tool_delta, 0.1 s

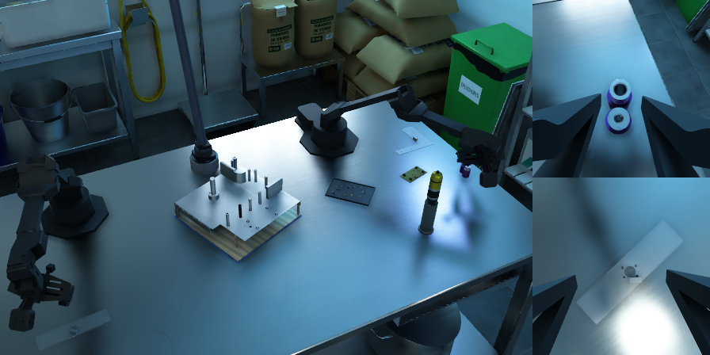R -543 1178 988, 8 93 36, 98 -1 -20, 66. L 668 1243 1625, -6 77 64, 99 0 11, 30. Camera 1308, -1 63 78, 100 1 0

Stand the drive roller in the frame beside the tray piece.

R500500500500500500499 L501500512500500500501
